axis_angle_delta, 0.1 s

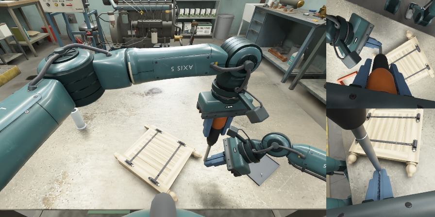R 382 -157 100, 13 71 -69, 98 -18 0, 2. L 386 -142 261, -2 -1 -100, -13 99 0, 37. Base. Head 0 41. Camera 114 0 580, 75 0 -66, 0 -100 0

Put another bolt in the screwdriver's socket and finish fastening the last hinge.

right position: 0.0 0.0 0.1; rotation: 0.93 -0.24 0.29 0.2; gripper: 0.0
left position: 0.0 0.0 0.0; rotation: 0.00 0.00 1.00 7.7; gripper: 2.7
